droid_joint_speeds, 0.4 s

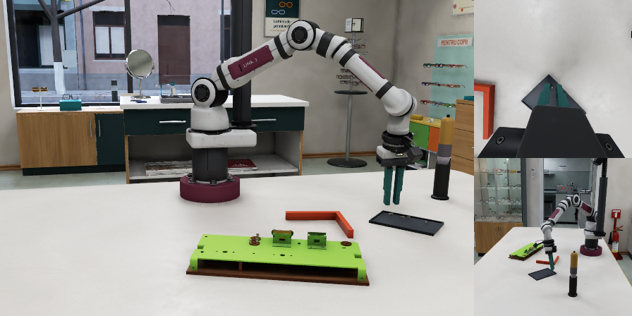R joints -50 55 74 -4 63 -147, 278 406 43, -16 8 -98, 13 99 6, 12. Camera 1318 -231 385, -95 22 -20, 23 97 1

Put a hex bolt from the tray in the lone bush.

[0.01, 0.09, -0.02, 0.04, -0.08, 0.00, 0.85]
